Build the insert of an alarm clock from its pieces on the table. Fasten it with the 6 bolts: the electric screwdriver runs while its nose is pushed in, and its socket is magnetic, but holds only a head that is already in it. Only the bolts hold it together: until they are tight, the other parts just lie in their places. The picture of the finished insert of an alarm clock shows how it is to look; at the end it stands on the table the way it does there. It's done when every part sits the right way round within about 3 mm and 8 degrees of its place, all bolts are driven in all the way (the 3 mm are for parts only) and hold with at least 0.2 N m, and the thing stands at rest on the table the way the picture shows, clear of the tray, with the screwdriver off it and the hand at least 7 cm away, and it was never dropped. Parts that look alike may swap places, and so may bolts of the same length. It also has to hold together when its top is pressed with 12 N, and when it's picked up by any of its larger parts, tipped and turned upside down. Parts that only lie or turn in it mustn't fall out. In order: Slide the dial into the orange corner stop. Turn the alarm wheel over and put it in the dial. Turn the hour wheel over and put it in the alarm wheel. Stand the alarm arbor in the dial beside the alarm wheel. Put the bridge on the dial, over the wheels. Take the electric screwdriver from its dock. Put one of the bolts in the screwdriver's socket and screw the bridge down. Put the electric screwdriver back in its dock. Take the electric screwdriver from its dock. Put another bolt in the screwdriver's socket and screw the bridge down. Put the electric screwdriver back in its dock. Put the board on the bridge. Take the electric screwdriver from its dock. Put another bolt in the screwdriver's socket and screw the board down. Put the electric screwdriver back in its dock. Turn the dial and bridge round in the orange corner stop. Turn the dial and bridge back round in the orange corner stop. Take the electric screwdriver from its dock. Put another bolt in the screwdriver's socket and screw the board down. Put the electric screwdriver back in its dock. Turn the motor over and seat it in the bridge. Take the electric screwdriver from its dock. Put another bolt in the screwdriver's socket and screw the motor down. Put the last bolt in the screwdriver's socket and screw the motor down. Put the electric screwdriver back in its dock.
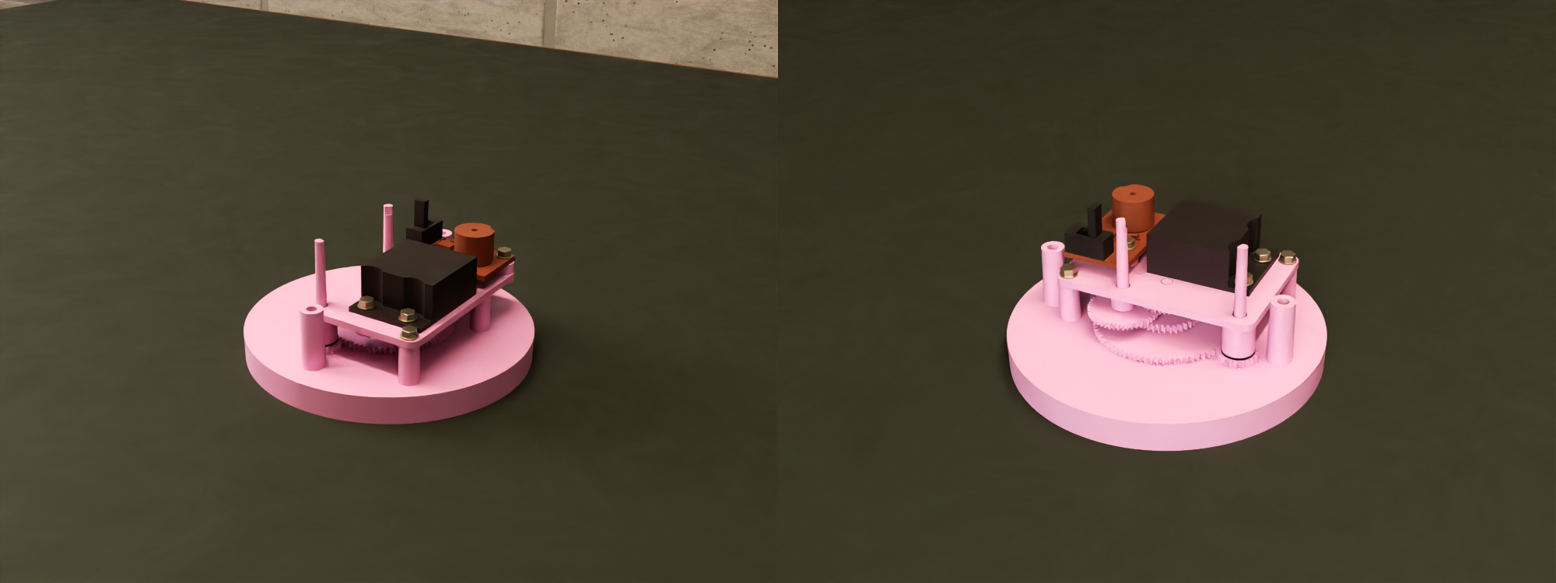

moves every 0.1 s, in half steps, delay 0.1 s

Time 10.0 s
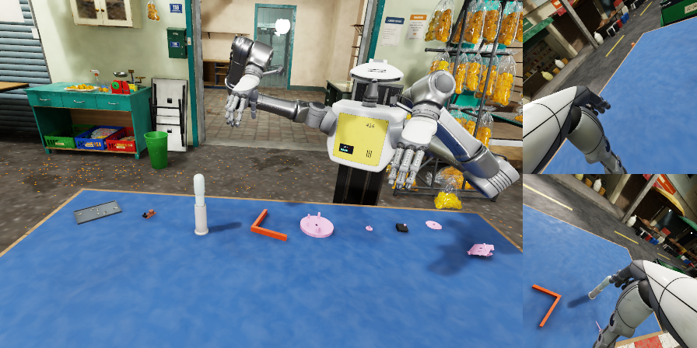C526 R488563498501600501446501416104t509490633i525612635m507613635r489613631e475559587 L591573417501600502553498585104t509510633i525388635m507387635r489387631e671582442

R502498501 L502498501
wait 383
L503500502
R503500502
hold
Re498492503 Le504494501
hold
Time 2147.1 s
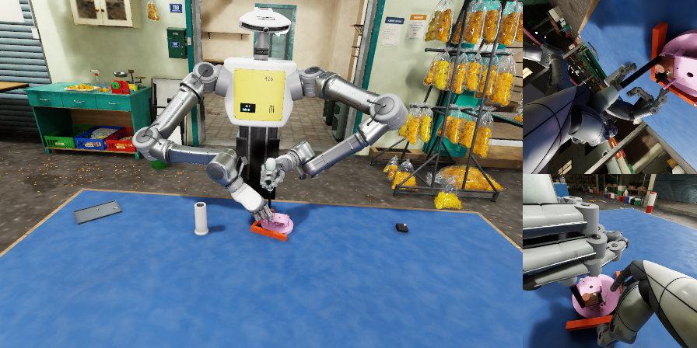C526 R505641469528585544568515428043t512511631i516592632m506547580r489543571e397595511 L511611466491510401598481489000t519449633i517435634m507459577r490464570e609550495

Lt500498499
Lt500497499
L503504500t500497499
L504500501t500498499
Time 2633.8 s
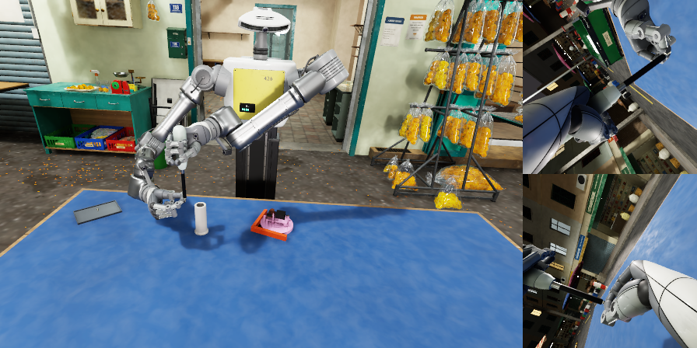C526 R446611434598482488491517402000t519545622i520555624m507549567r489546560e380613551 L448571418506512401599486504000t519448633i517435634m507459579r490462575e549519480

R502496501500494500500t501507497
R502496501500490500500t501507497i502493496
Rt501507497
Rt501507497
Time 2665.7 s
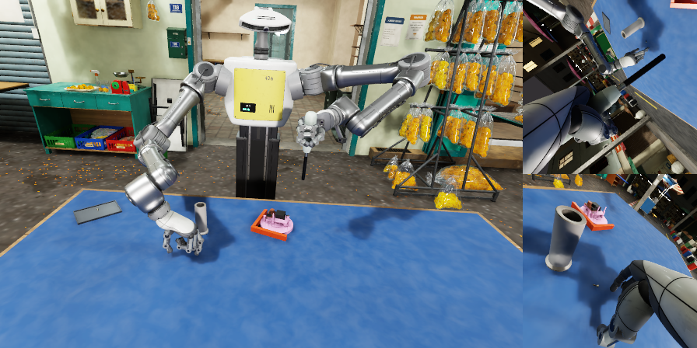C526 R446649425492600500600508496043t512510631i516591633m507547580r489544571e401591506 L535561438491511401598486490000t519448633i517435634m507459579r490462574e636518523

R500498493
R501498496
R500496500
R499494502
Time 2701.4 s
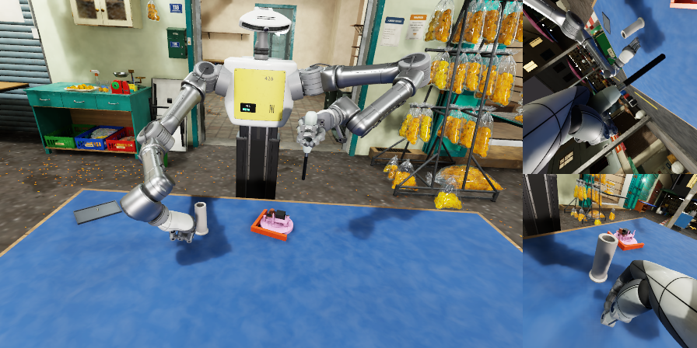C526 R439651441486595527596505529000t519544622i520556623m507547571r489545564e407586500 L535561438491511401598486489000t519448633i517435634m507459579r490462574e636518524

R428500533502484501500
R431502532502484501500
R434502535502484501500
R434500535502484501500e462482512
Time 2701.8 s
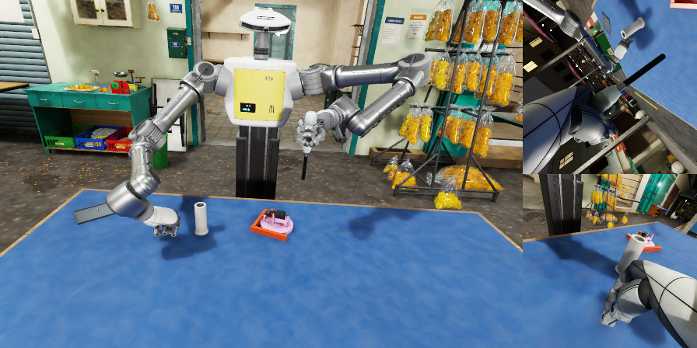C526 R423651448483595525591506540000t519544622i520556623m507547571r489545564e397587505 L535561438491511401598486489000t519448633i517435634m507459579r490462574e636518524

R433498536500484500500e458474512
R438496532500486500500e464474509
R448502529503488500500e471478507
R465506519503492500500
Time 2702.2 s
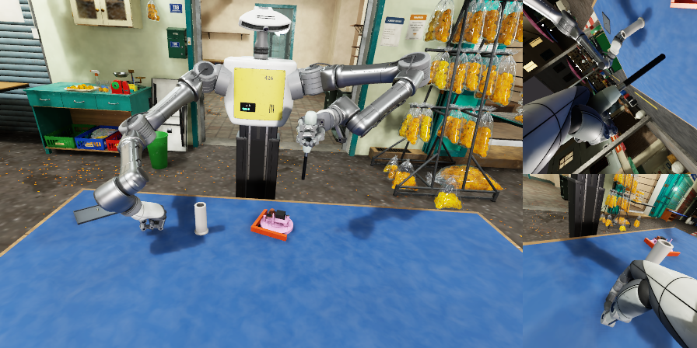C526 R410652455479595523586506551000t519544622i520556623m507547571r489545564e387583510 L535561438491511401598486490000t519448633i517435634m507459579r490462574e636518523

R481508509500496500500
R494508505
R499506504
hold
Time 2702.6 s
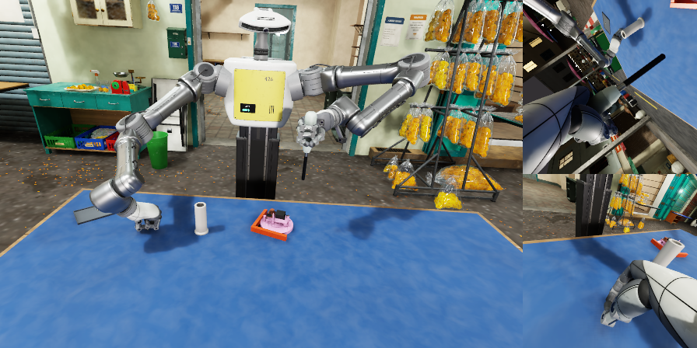C526 R406654456479595523585506553000t519544622i520556623m507547571r489545564e384582510 L535561438491511401598486490000t519448633i517435634m507459579r490462574e636518524

hold
hold
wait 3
Rt500502499i500499499
Rt500501500i500499500
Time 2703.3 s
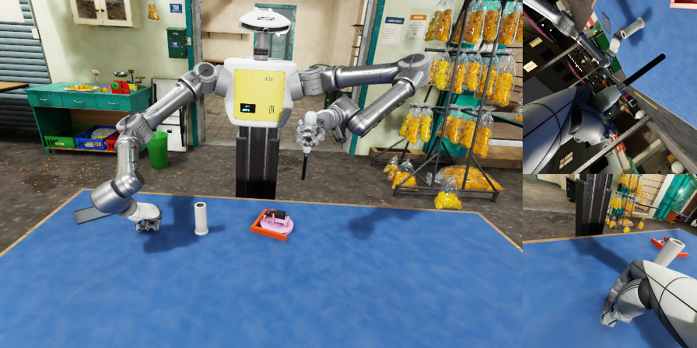C526 R406654456479595523585506553000t519544622i520556623m507547571r489545564e384582510 L535561438491511401598486490000t519448633i517435634m507459579r490462574e636518524

Rt500499500i500501500
hold
Rt500498500i500502500
Rt499496500i499505500m500500502r500499503
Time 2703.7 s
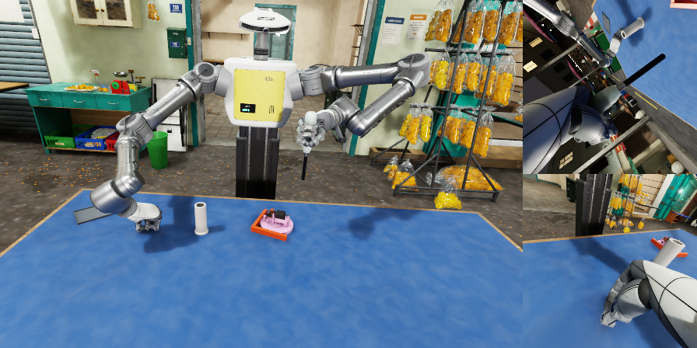C526 R406654456479595523585506553000t519544622i520557623m507547571r489545564e384582510 L535561438491511401598486490000t519448633i517435634m507459579r490462574e636518524

Rt499495500i499506501m500501504r500499505
Rm500501504r500499506
Rm499501504
Ri500501500r500499503
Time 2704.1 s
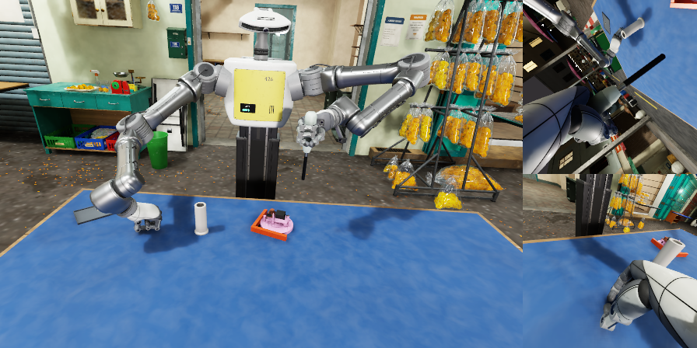C526 R406654456479595523585506553000t518539622i519562624m507548575r489544568e384582510 L535561438491511401598486490000t519448633i517435634m507459579r490462574e636518524

Rm500500502
Rm500500502
hold
Rm500500502
hold
R500492503m500499501
R502484501m500499501
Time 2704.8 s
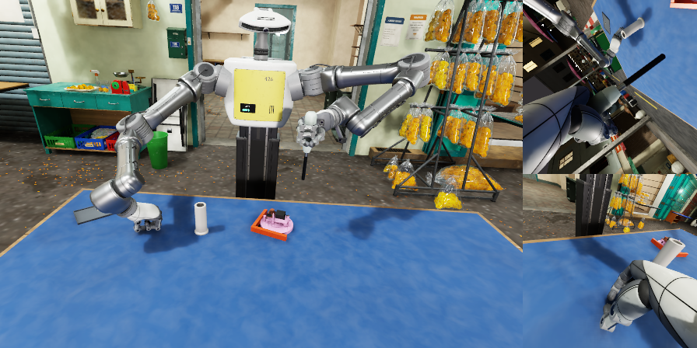C526 R406654456479595523585506553001t518538622i519564624m507548579r489543571e384582510 L535561438491511401598486490000t519448633i517435634m507459579r490462574e636518524

R502476497
R506470492
R510466490e511478481
R511468491e509470480
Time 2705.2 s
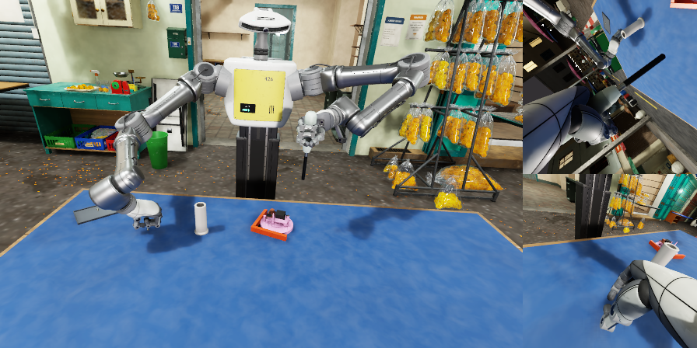C526 R407649455479595523585506553001t518538622i519564624m507547580r489543571e384580510 L535561438491511401598486490000t519448633i517435634m507459579r490462574e636518524

R509472491
R503480495e507484483
hold
R499496502
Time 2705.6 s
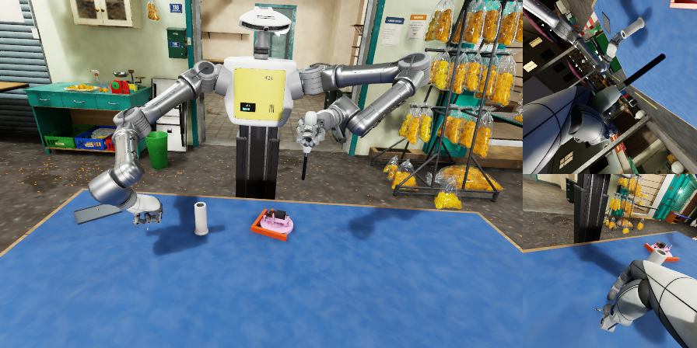C526 R408644453479595523584506553001t518538622i519564624m507547580r489543571e384575507 L535561438491511401598486490000t519448633i517435634m507459579r490462574e636518523

hold
R500498503
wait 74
Ri500499500
R498496503500502503500 L489496502
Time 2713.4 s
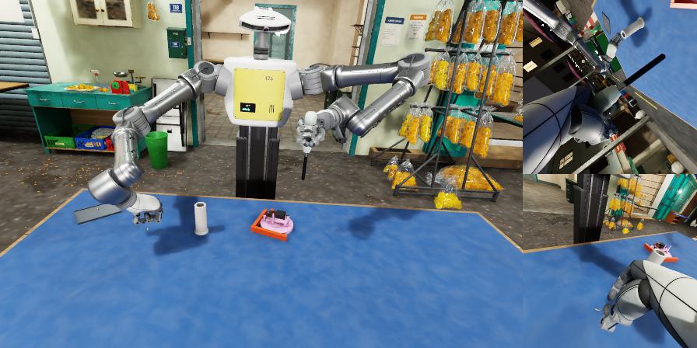C526 R408644453479595523585506553001t518538622i519564624m507547580r489543571e384574507 L535561438491511401598486490000t519448633i517435634m507459579r490462574e636518524

R494496505501504506500 L476494500
R489496509501510513500 L455492495e467486457
R486496512501518520500 L428494491
R484494513500522524500 L409492487e429480424
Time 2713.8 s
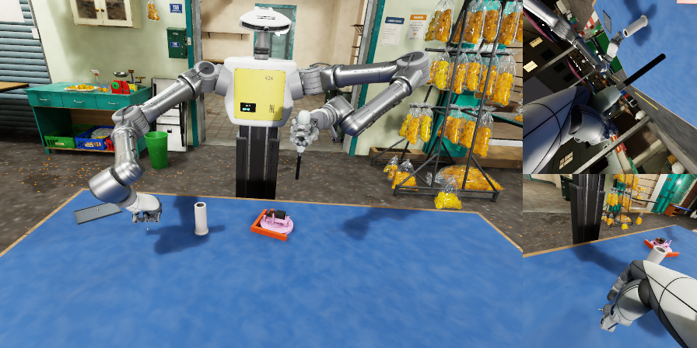C526 R407643454473593525587512548000t518538622i519563624m507547580r489543571e383574508 L528561437491511401598486489000t519448633i517435634m507459579r490462574e632517519

R482494515502524526500 L402492483
R482494515502526528500 L401492482e413482425
R482492515502526528500 L399492483
R481492513501526527500 L399494483e405488436
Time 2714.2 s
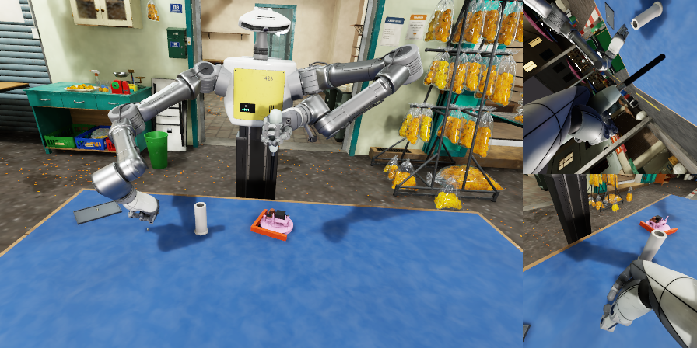C526 R402642456460586533590530532000t518538622i519563624m507547580r489543571e379573510 L507560432491511401598486489000t519448633i517435634m507459579r490462574e616513503

R481492513499526526500 L397496479502502501500
R484492513497526525500 L394494477e397496448
R486492512497524525500 L393490479
R488494514497526525500 L393490482e397496462
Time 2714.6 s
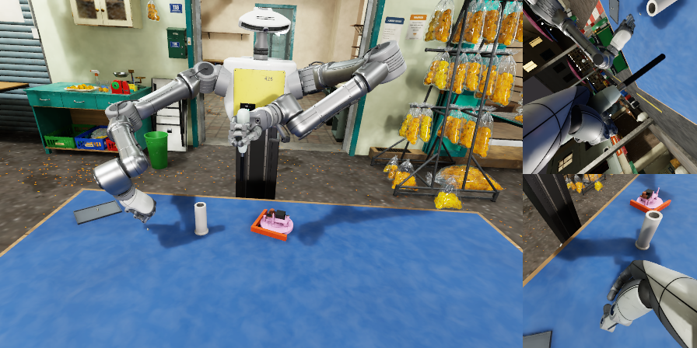C526 R398641459452578541587547514000t518538622i519563624m507547580r489543571e375571513 L485559426490512401598486489000t519448633i517435634m507459579r490462574e595511490

R489494512496526524500 L398488482
R490494510496526524500 L401488482e402502476
R490492510496526524500 L402492483
R490494510494526523500 L401492482e401512484
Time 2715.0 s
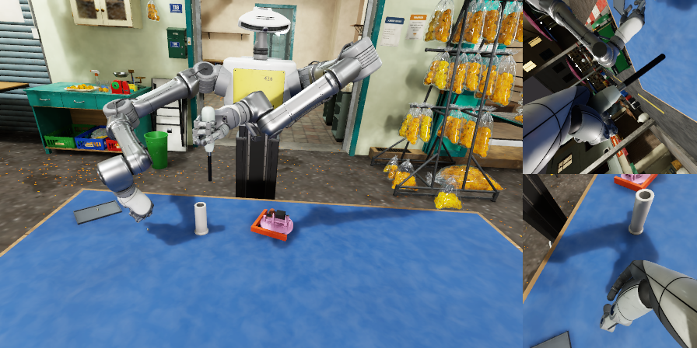C526 R395640461447569549578562496000t518538622i519563624m507547580r489543571e372569515 L462558421491512401598486489000t519448633i517435634m507459579r490462574e573510484

R493496510492528521500 L399492483
R494498508490528522500 L407492486e409516495
R494496508490528522500 L422494489
R494494508491528520500 L449492493
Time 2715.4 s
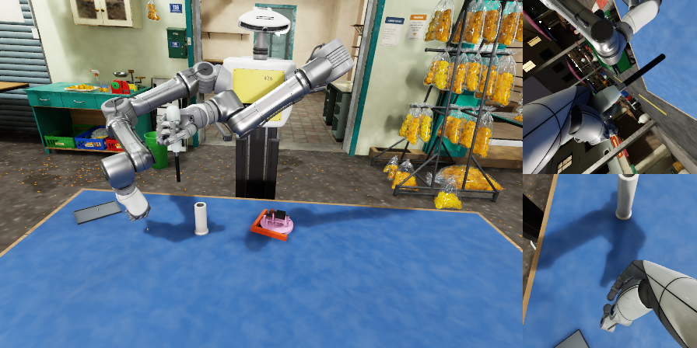C526 R392639463447564556564573477000t518538622i519563624m507547580r489543571e370568518 L441558417491512401598486489000t519448633i517435634m507459579r490462574e553511481

R496496509489528519500 L475490497
R498498510488528521500e493494507 L493490500r499497493
R497498508486530520500 L499494502
R497496505486530517500
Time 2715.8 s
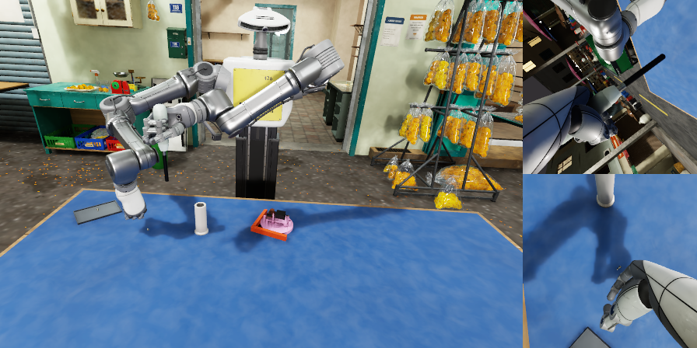C526 R391639465450561562545579458000t518538622i519563624m507547580r489543571e367567520 L435557416491512401598486489000t519448633i517435634m507459578r490462574e545513482

R498498506484528516500 Lr500497493
R497498505484528516500
R497496505484530516500
R499496504482530515500
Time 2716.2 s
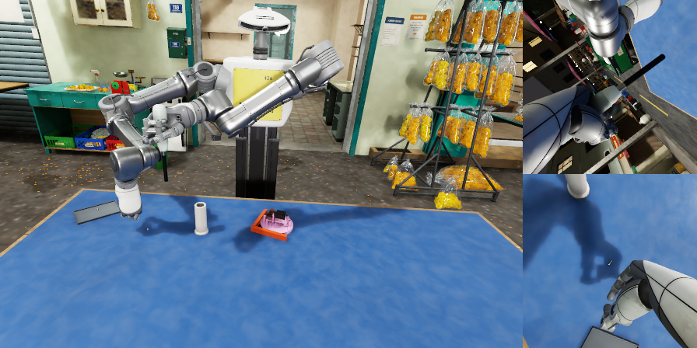C526 R390639466458563565524577441000t518538622i519563624m507547580r489543571e365567523 L435557416490512401598486489000t519448633i517435634m507459578r490463574e545513481

R502496504482530515500
R503496502481528513500
R502496501480528511500
R502496501479528510500
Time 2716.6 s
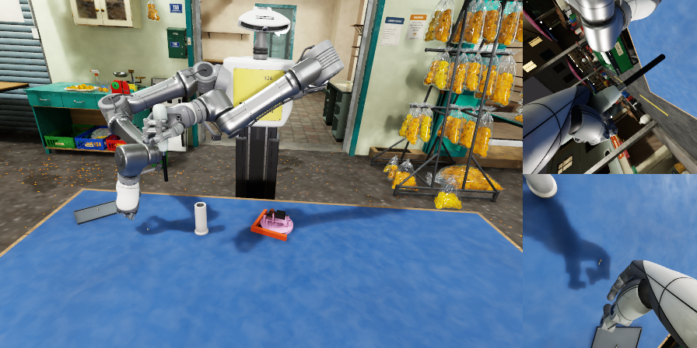C526 R390639466466568565502569428000t518538622i519563624m507547580r489543571e363567526 L435557416490512401598487489000t519448633i517435634m507459578r490463574e545513481

R504496501479528510500
R506496499479528510500
R506496499478528507500
R506496499477528506500
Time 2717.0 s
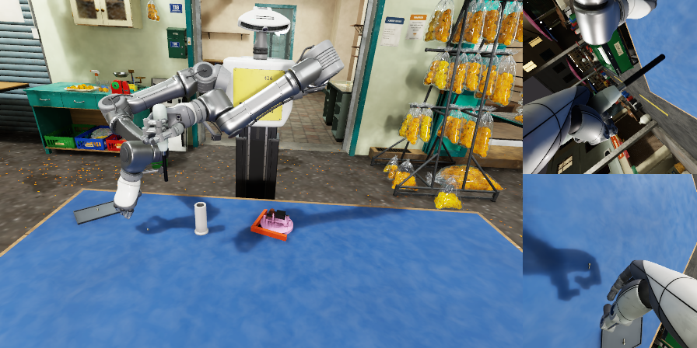C526 R391639465475576560481557420000t518538622i519563624m507547580r489543571e361568529 L435557416490512401598487489000t519448633i517435634m507459578r490463574e545513481

R506496499478528504500
R507494497476528503500
R508494499476526503500
R509496501477526501500
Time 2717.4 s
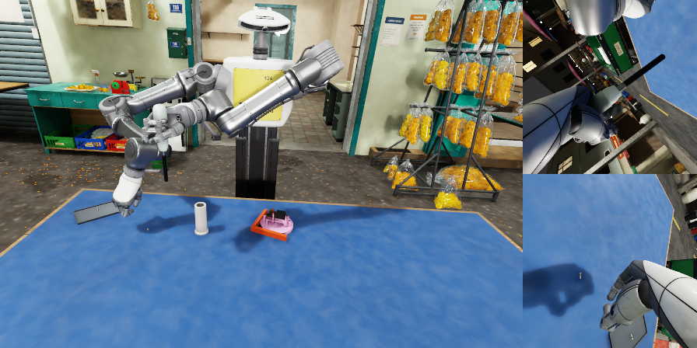C526 R393638464485586549462541417000t518538622i519563624m507547580r489543571e359570533 L435557416490512401598487489000t519448633i517435634m507459578r490463574e545513481

R508498499476526500500e496510512
R510498497476526500500
R513500499475526497500
R513502499475524494500
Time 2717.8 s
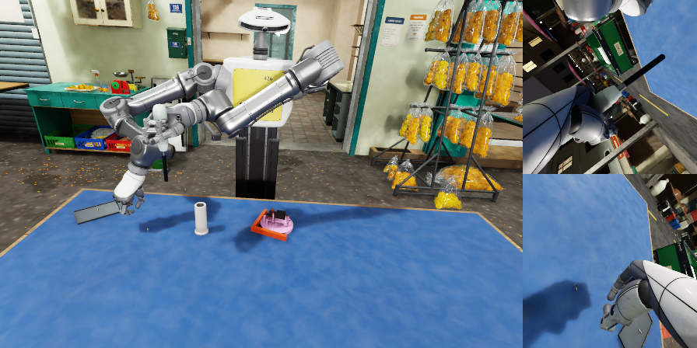C526 R395638463493593535446526420000t518538622i519563624m507547580r489543571e358573536 L435557416490512401598487489000t519448633i517435634m507459578r490463574e545513481

R513504499475524494500
R513504499475524494500
R513506499476524493500
R514506500474524492500
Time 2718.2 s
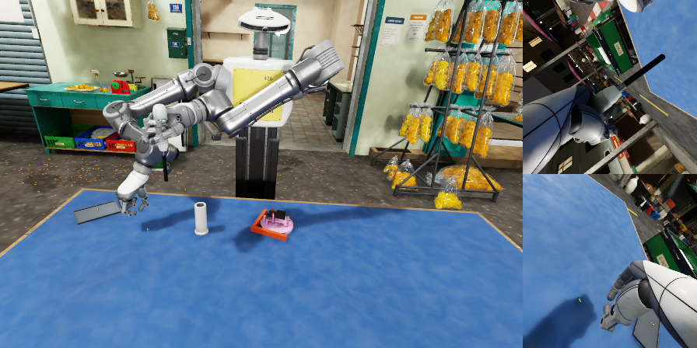C526 R398640462503598517433515427000t518538622i519563624m507547580r489543571e358578541 L435557416490512401598487489000t519448633i517435634m507459578r490463574e545513481

R515506503472524491500
R515506503474522489500
R516506501475522487500
R514506500475522487500e507528522
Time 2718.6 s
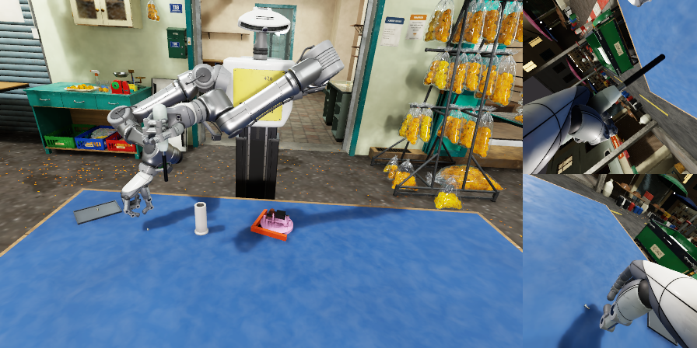C526 R401642461512599497422508438000t518538622i519563624m507547580r489543571e359584547 L435557416490512401598487489000t519448633i517435634m507459578r490463574e545513481

R516506501475520487500
R514504500481516489500
R512504501484512491500
R507502500489508495500
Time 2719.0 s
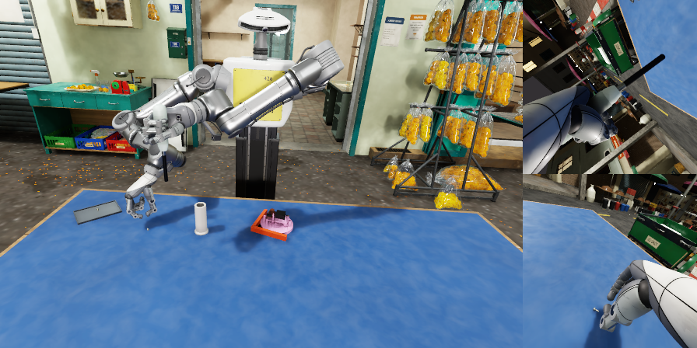C526 R404643460520596479415506448000t518538622i519563624m507547580r489543571e360590552 L435557416490512401598487489000t519448633i517435634m507459578r490463574e545513481

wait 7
R502498501
hold
hold
hold
hold
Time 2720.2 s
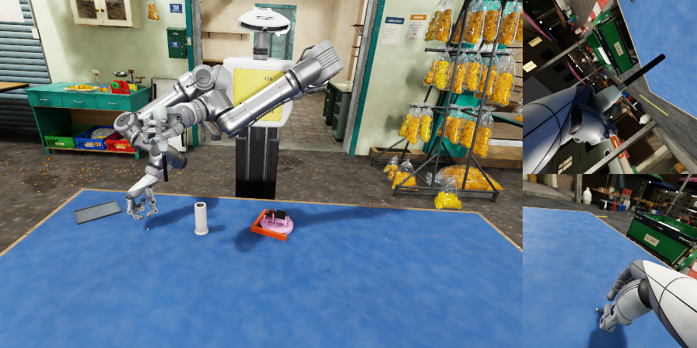C526 R404644459521595475413506450000t518538622i519563624m507547580r489543571e361592554 L435557416490512401598487489000t519448633i517435634m507459578r490463574e545513481

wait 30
R503500500
R504506498
R505516496
R508528496499502502500
R508532496
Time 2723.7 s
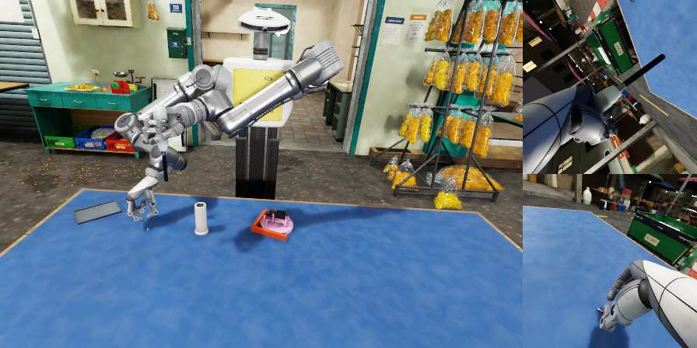C526 R405646459520595476413506450000t518538622i519563624m507547580r489543571e362593553 L435557416490512401598487489000t519448633i517435634m507459578r490463574e545513481

R506528495
R504520498
R500512500e503502495
hold
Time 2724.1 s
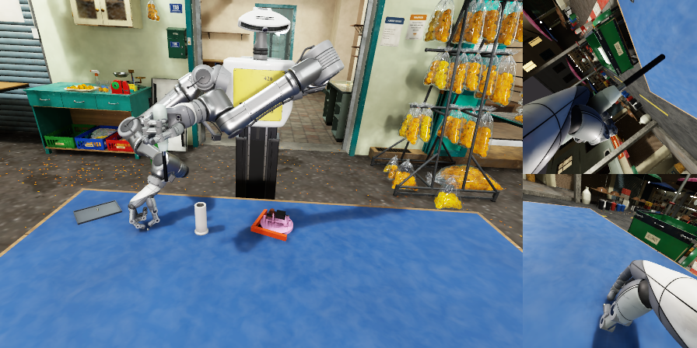C526 R406652457520595475413505451000t518538622i519563624m507547580r489543571e365597553 L435557416490512401598487489000t519448633i517435634m507459578r490463574e545513481

hold
R502498501
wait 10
R503498502
R503500502
R503502502
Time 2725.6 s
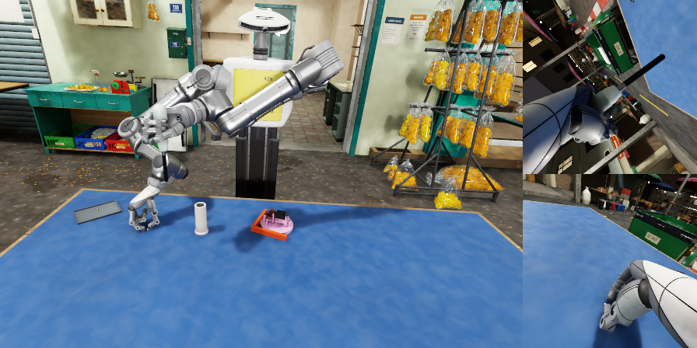C526 R405653457520595475413505451000t518538622i519563624m507547580r489543571e365597552 L435557416490512401598487489000t519448633i517435634m507459578r490463574e545513481

R503504502
R502504501
R502504501
hold
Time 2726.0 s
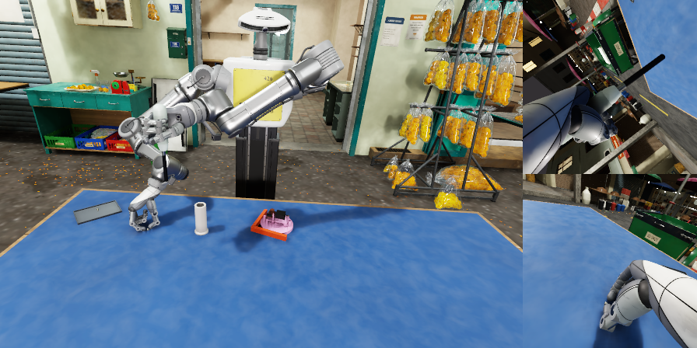C526 R405654457520595475413505451000t518538622i519563623m507547580r489543571e365598553 L435557416490512401598487489000t519448633i517435634m507459578r490463574e545513481

hold
hold
Ri499501501
hold
hold
hold
hold
hold
Ri499502502
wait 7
Ri499503502
hold
hold
hold
hold
Ri499503503
hold
hold
hold
hold
hold
Ri499504502
hold
hold
hold
hold
Ri499504502
hold
hold
hold
hold
hold
Ri499505502
hold
hold
hold
hold
